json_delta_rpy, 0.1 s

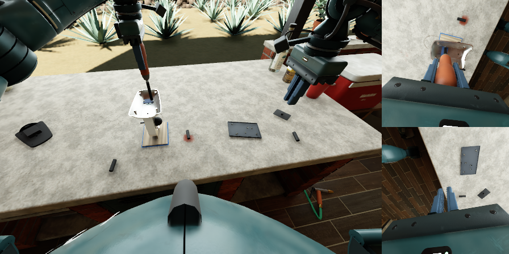R 432 -290 288, 0 0 -100, 100 5 0, 9. L 593 143 322, 0 -2 -100, -99 -10 0, 34. Base. Camera 108 -2 525, 68 -2 -73, -3 -100 0

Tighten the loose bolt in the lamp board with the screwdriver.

{"left": {"position": {"x": -0.8, "y": 1.1, "z": -1.1}, "grip": 0.00}}
